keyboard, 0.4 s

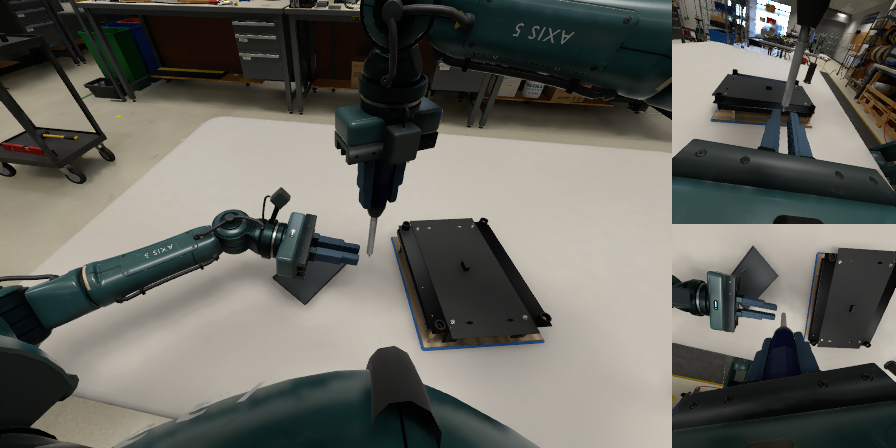R 59 243 301, 1 100 -1, 94 0 34, 29. L 28 380 305, 98 15 -11, -11 0 -99, 11. Base. Head 10 45. Camera 1255, 0 71 71, 100 0 0

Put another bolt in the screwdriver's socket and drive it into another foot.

R> x29
